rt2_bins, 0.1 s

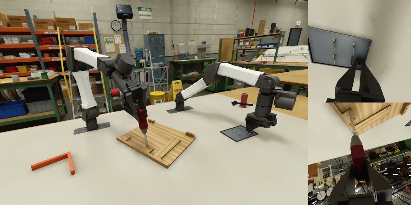R 411 -91 933, 71 30 -63, -26 95 16, 35. L 481 444 779, 0 1 -100, 0 100 1, 13. Camera 891 -222 1161, -88 34 -33, 38 93 -5

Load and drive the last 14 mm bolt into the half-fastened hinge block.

0 133 123 126 136 136 128 170 128 128 128 128 128 128 210
